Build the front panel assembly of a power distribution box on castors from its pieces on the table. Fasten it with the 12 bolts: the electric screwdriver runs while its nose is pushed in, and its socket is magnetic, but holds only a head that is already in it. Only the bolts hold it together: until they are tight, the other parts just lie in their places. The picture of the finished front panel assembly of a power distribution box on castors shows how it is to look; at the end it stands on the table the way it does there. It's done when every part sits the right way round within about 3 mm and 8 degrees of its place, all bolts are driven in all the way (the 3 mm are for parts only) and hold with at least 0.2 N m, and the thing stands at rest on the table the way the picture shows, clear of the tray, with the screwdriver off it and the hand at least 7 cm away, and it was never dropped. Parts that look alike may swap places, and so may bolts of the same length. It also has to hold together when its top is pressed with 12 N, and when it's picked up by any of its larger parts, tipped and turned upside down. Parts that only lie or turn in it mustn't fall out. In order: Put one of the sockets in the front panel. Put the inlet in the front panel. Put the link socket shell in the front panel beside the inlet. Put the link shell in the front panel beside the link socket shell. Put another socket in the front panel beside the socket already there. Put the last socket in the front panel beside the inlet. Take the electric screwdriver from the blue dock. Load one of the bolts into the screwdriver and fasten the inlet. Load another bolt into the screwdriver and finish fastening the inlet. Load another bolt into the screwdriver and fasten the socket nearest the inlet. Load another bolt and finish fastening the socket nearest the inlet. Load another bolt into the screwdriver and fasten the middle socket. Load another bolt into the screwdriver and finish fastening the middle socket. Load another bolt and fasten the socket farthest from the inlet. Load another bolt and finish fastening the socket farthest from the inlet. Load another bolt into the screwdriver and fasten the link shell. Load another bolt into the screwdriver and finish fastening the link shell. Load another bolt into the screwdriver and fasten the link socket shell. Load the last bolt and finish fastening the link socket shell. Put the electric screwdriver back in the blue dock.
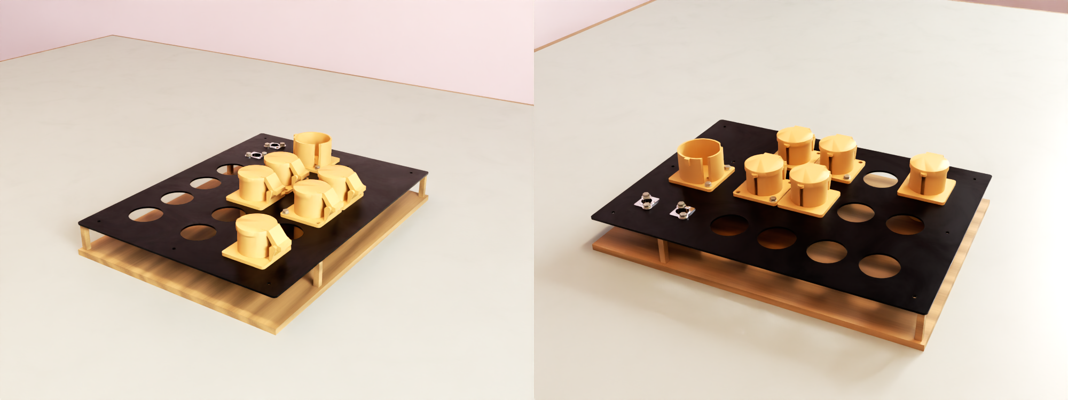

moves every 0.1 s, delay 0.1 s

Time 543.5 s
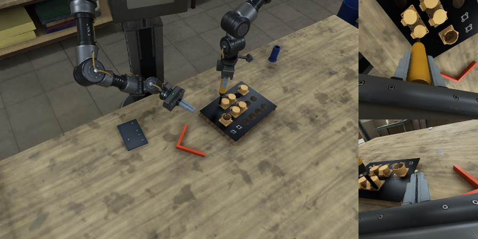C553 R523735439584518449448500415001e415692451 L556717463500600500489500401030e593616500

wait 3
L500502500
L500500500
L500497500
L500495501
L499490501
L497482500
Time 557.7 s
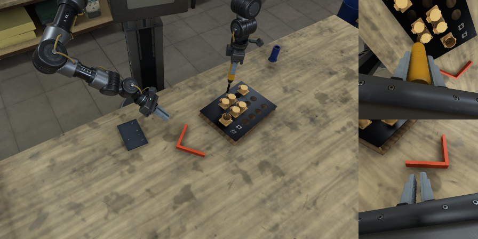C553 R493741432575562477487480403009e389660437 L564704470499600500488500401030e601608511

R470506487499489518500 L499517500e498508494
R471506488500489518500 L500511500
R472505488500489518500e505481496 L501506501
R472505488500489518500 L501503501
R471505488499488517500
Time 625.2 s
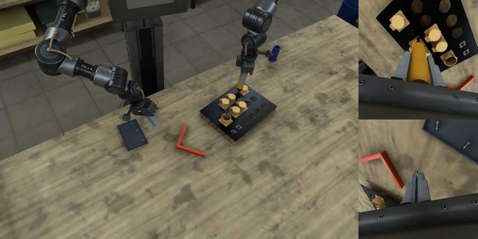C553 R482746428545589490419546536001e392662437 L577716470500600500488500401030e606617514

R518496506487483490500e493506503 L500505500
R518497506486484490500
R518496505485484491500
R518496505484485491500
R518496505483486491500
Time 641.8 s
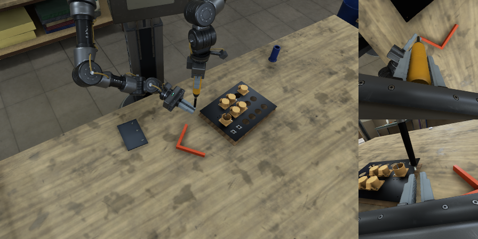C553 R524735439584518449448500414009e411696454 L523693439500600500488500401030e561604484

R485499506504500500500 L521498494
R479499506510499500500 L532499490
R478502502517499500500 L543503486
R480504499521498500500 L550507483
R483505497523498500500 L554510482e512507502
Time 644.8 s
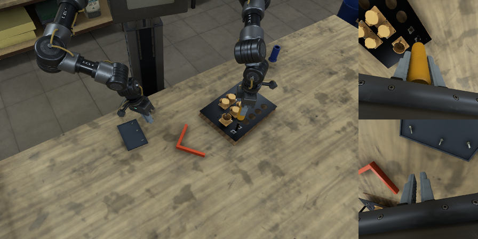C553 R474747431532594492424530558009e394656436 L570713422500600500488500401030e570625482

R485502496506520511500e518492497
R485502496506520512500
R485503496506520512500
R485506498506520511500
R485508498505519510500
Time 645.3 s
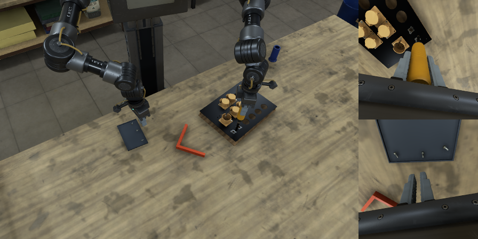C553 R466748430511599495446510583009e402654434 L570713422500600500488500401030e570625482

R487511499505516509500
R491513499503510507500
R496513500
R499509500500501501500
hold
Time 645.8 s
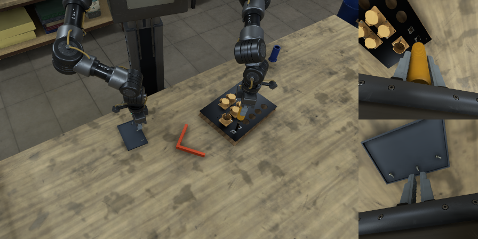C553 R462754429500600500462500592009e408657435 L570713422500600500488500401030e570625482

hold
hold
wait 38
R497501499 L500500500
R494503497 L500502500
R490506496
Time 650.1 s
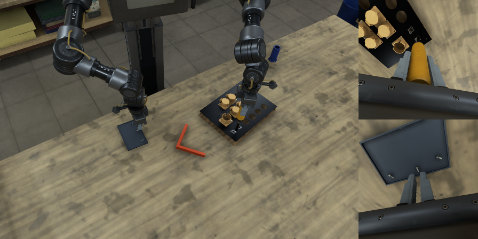C553 R462755429500600500462500593009e408658435 L570713422500600500488500401030e570625482

R488507495 L500501500
R490506497
R495505498 L500500501
R499504500
R499504500
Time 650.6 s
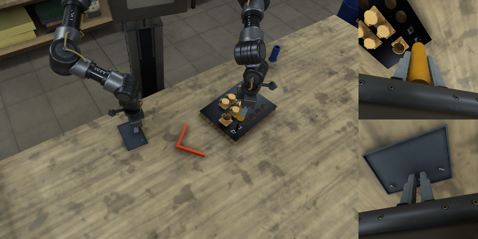C553 R457758427500600500462500593009e405659435 L570714422500600500488500401030e570626482

R500504500
R499505500
hold
hold
R500500500
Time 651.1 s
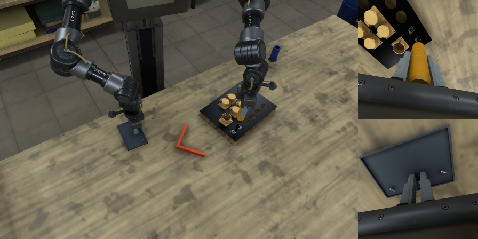C553 R457760427500600500462500593009e405661436 L571714422500600500488500401030e570626482

hold
hold
hold
R500500501500500500497 L500499500
L500501500
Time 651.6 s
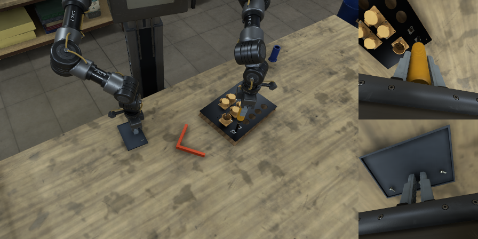C553 R457760427500600500462500593009e405661436 L571714423500600500488500401030e570626482

L500502500
L500503501
L500503501
hold
hold
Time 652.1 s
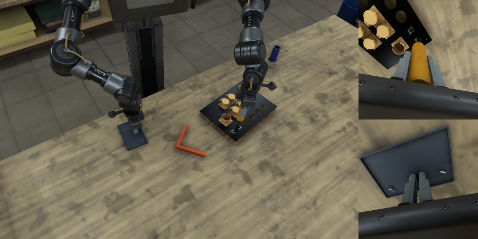C553 R457760427500600500462500593006e405661436 L570715423500600500488500401030e570626482

R498500499 L500502500
R495499499
R493500499
R494500500500500500504
R497501500
R499500500
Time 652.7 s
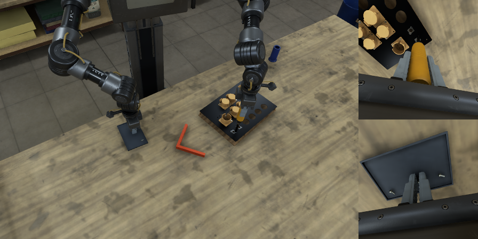C553 R455760427500600500462500593006e403661436 L570715423500600500488500401030e570626482

hold
hold
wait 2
R501497500
R502494500
R506490502
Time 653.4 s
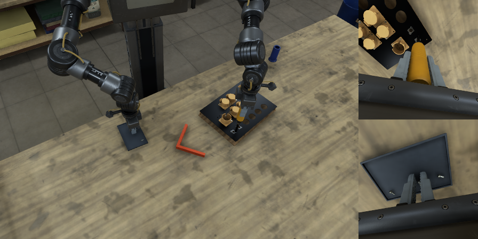C553 R455759427500600500462500592010e402660436 L570715423500600500488500401030e570626482

R509489504
R512490505
R510492504
hold
hold
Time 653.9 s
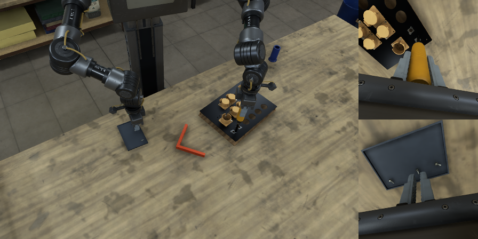C553 R459754429500600500462500592010e405658435 L570715423500600500488500401030e570626482

hold
hold
hold
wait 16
R501504501500498500500e502499500
R501507501500496500500
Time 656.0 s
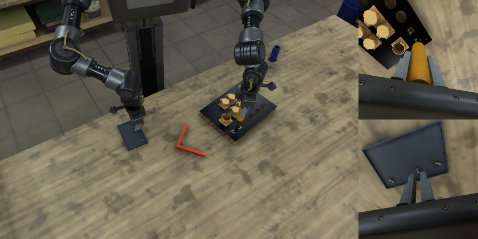C553 R459754429500600500462500592010e405658435 L570715423500600500488500401030e570626482

R502510500500495500500
R501510500500495500500
R501508500
R500505500
R500504500
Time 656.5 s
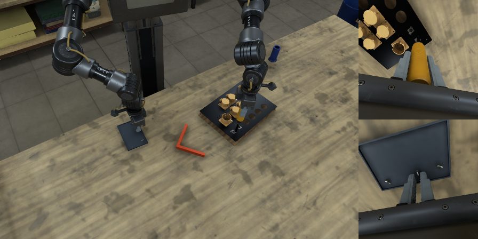C553 R459759429500600500456500590010e407660435 L570715423500600500488500401030e570626482

R500505500
hold
hold
hold
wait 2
R500502500500500500490
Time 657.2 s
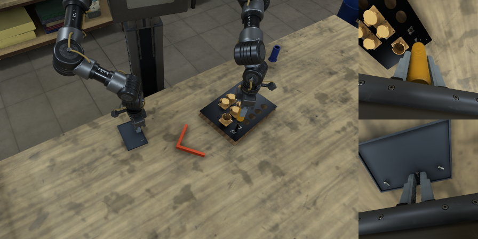C553 R459760429500600500456500590010e407660436 L570715423500600500488500401030e570626482

hold
hold
hold
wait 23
R500499499 L500503500
R500493499 L500505500
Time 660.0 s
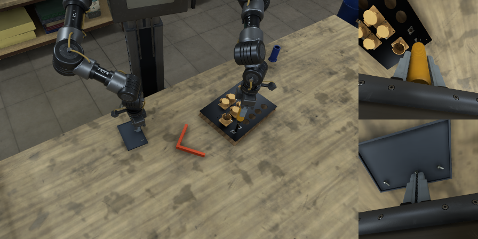C553 R459760429500600500456500590001e407660436 L570715423500600500488500401030e570626482

R501484499499499499500
R503475500499497498500 L500505500
R507473501498493496500
R512479502497487493500 L500505500
R516487502495482491500
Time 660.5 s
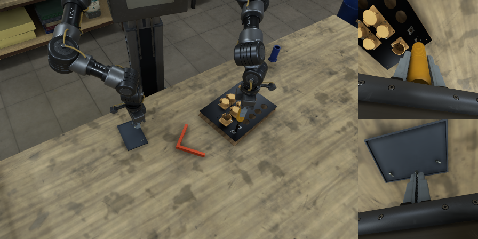C553 R461751429503600498452503588001e404655435 L570716423500600500488500401030e570627482

R517493502494480489500 L500505500
R518496503494480488500e485499501
R518498503495480488500 L500505501
R519498503494479488500
R518498503494480488500
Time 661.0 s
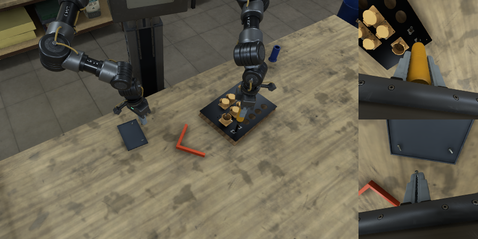C553 R469747430522597493428521566001e398654435 L570716423500600500488500401030e570627482

R519497503493480488500 L500505500
R519497503492480489500 L500505500
R519497504491480489500 L500506500
R519496504491481489500
R520496504490482489500
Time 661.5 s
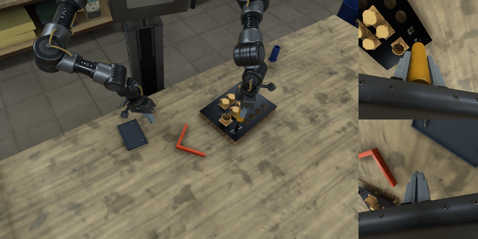C553 R478746432542590492416543534001e392657436 L570716423500600500488500401030e569627482

R520496504488482489500
R520497504486483489500
R520496503485484489500e495509503
R520496503485485489500
R520495503484486490500 L500506500
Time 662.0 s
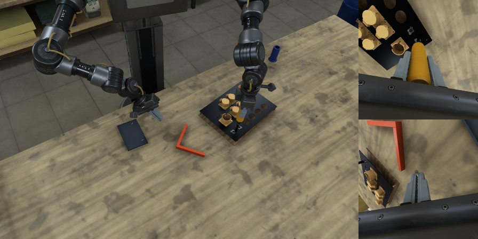C553 R488744434560579489420561498001e389662438 L570717423500600500488500401030e569627482

R520496503483487490500
R520496504481488490500
R520496503480489490500
R521495503480490491500
R521496503479491493500
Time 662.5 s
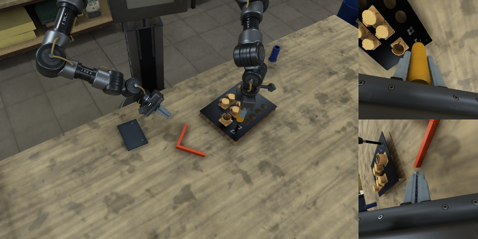C553 R498741436575563482435566462001e388669441 L570717423500600500488500401030e569628482

R521495503478492494500
R521496503477493494500
R521495503477495495500e515519506
R522495503476497496500
R521496502476499497500
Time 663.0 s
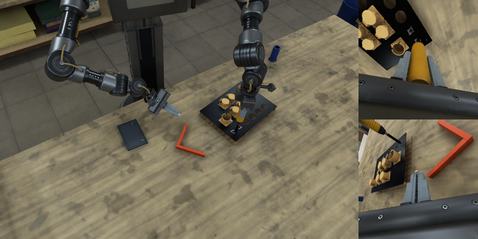C553 R508739437584547472448551431001e393678443 L570717423500600500488500401030e569628482

R521496502476500498500
R520496503476501499500
R519495503476502499500
R519495502476502499500e528521514
R517495502479501499500
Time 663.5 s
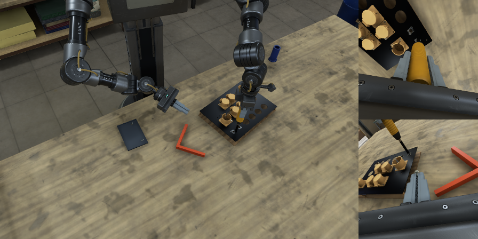C553 R518737438585530456449520416001e404689449 L570717423500600500488500401030e569628482

R513497502484501499500
R507498501490501499500
R503500500
R502500499
hold
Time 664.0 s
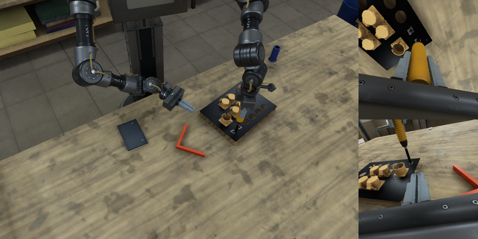C553 R523735439584518449448500415001e412695453 L570717423500600500488500401030e569628482

hold
hold
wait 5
L500503500
L500500500
L500497500
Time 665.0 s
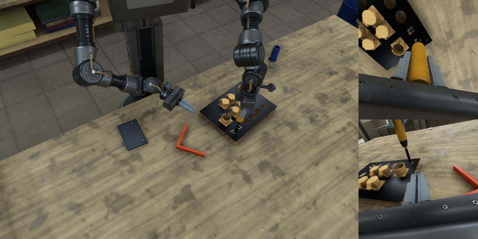C553 R523735439584518449448500415001e413695453 L570717423500600500488500401030e569628482

L500495500
L500490500
L500483500
L499472501
L496465502
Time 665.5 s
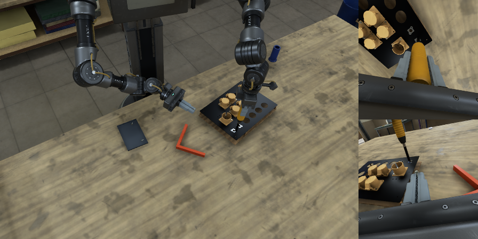C553 R524735439584518449448500415001e413695453 L571713423500600501488501401030e569626482

L484465504
L471473510
L458481514
L452483516e499481504
L449485517e493479503
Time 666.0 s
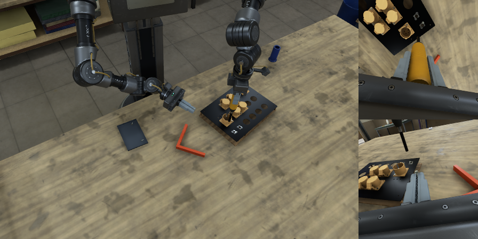C553 R524735439584518449448500415001e413695453 L558700427500600500488500401030e571615485

L449484517
L449486518
L450485517e483481498
L453487515e480479498
L459488514
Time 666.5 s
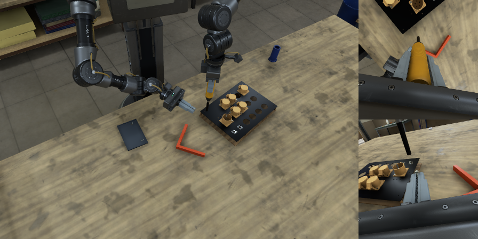C553 R524735439584518449448500415001e413695453 L534692435500600500488500401030e566606485

L469491511
L481494507
L490496503
hold
hold
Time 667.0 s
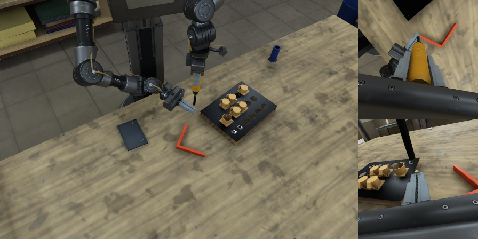C553 R524735439584518449448500415001e413695453 L522689439500600500488500401030e560602485

hold
L499499500
hold
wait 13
L500499501500499500500
L500499500500496500500
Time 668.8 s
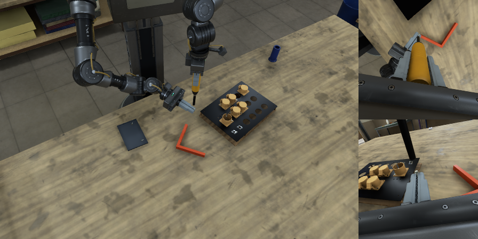C553 R524735439584518449448500415001e413695453 L522689439500600500488500401030e560602485

L500499500500493500500
L500498500500488500500
L500498500500485500500e498497501
L499499500500486500500e496494502
L499499500500490500500
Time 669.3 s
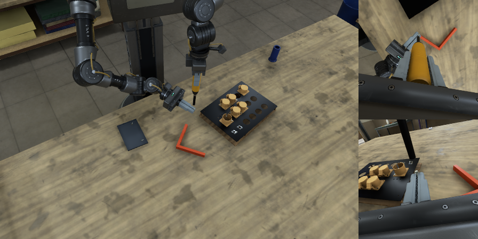C553 R524735439584518449448500415001e413695453 L522689439500600500503500400030e560602485

hold
L500498500500498500500
hold
hold
hold
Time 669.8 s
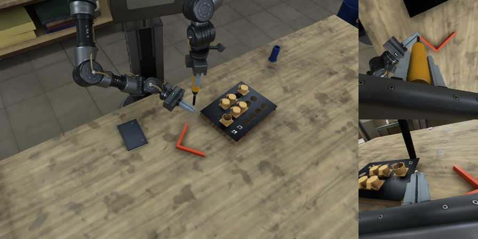C553 R524735439584518449448500415001e413695453 L522689439500600500513500401030e559601485

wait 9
L500500501
L501504501
L502508500
L502512500
L502512500
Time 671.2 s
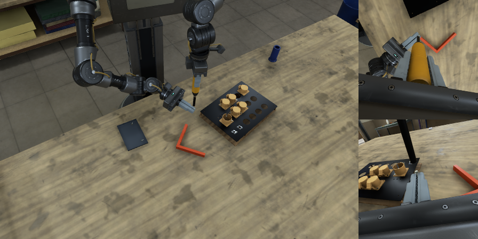C553 R524735439584518449448500415001e413695453 L522692439500600500513500401030e560602484

L502509501
R500499500 L501506501
L500503500
L500502500
L500501500e499498500
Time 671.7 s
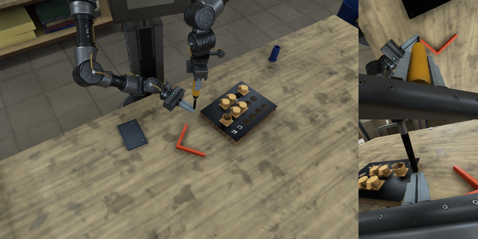C553 R524735439584518449448500415001e413695453 L523696439500600500513500401030e561606484

L500502501
L500503501
L500505501
L500506500
L500507500
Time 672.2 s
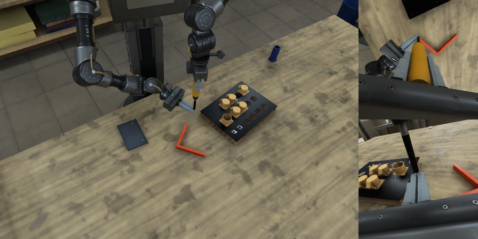C553 R523736439584519449448500415001e413695453 L523697439500600500513500401030e560606483

hold
L500502501
L499499501
L499498501
L499498501
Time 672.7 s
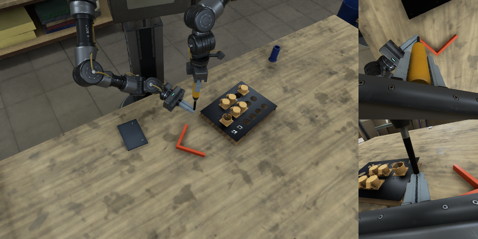C553 R524735439584519449448500415001e413695453 L523697439500600500513500401030e560606483

L500499501
hold
hold
hold
hold
hold
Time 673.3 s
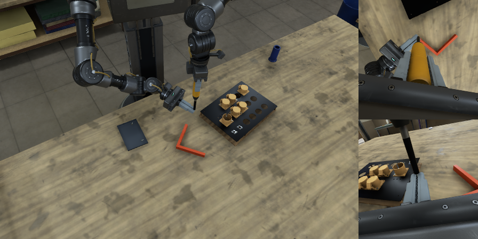C553 R524735439584518449448500415001e413695453 L523697439500600500513500401030e560606483

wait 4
R500499500500500500514
R500499500500500500508
hold
hold
hold
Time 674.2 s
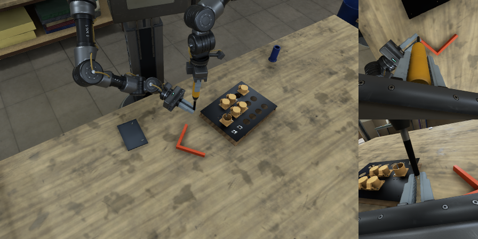C553 R524735439584518449448500415009e413695453 L523697439500600500513500401030e561606483

hold
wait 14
L500498500
L500496500
L500493500
L499491501
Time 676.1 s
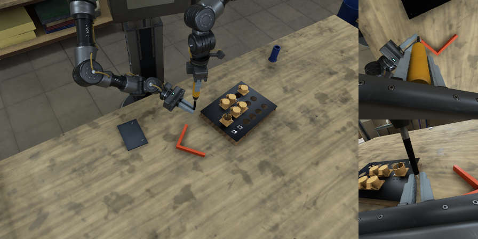C553 R524735439584518449448500415009e413695453 L523697439500600500513500401030e560606483

L500490501
L500491501
L500493500
L499496500
hold
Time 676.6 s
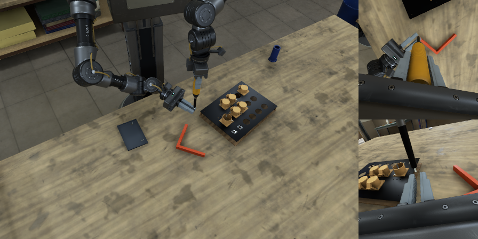C553 R524735439584518449448500415009e413695453 L523693439500600500513500401030e560603484

hold
hold
R500500501
hold
hold
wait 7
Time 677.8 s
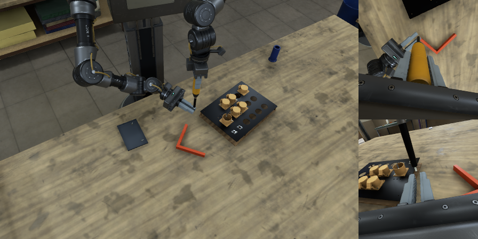C553 R524735439584518449448500415009e413695453 L523693439500600500513500401030e560603484

hold
hold
hold
hold
hold
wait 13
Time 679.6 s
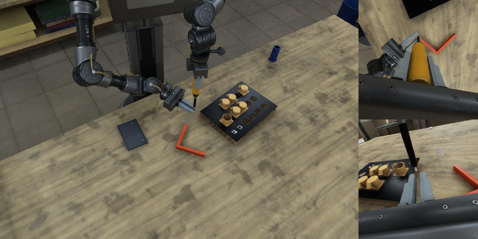C553 R524735439584518449448500415009e413695453 L523693439500600500513500401030e560603484

hold
hold
hold
hold
hold
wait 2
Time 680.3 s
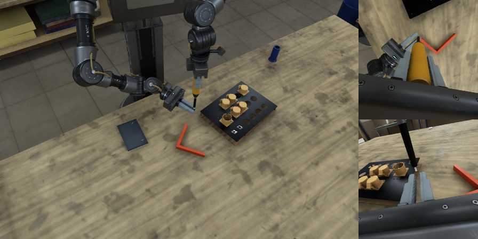C553 R524735439584518449448500415009e413695453 L523693439500600500513500401030e560603484

hold
hold
hold
hold
hold
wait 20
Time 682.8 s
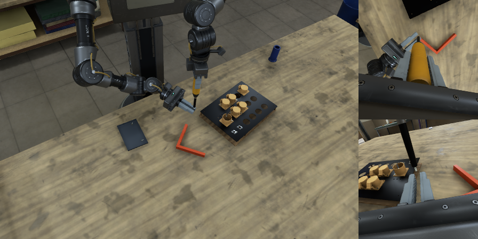C553 R524735439584518449448500415009e413695453 L523693439500600500513500401030e560603484

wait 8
R497499502 L503498500
R492498504 L507498498
R485498506502499500500 L517498495
R479499508506498501500 L527499491500502500500
R476502506512496502500 L538502487500504500500
